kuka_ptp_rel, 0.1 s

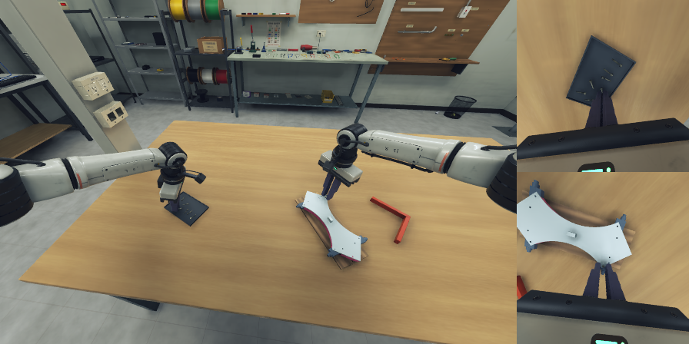R joints 84 35 -102 68 -90 74 -88, 567 -265 51, 1 -2 -100, 85 52 0, 13. L joints 80 36 -103 74 -105 81 -43, 532 315 18, -1 28 -96, -100 -7 -1, 2. Torso joints 357. Base. Head 0 44. Camera 151 0 570, 72 0 -69, 0 -100 0

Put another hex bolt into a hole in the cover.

R: PTP_REL {A1 0.58, A2 1.02, A3 0.89, A4 0.97, A5 1.09, A6 0.38, A7 0.55}
R: GRIP(16.1)
L: PTP_REL {A1 0.83, A2 0.84, A3 0.65, A4 1.37, A5 0.69, A6 0.56, A7 -0.47}
L: GRIP(0.3)
